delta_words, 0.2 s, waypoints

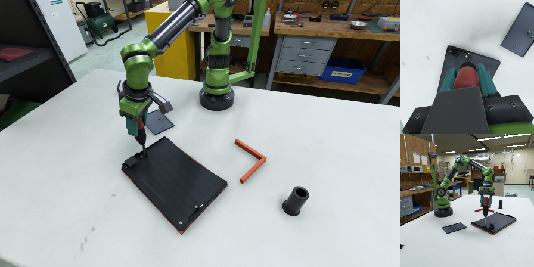R -200 381 438, -26 96 8, 28 -1 96, 41. Camera 542, -2 69 73, 100 2 0

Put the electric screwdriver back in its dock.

R right 1 tipaway 0 close 10
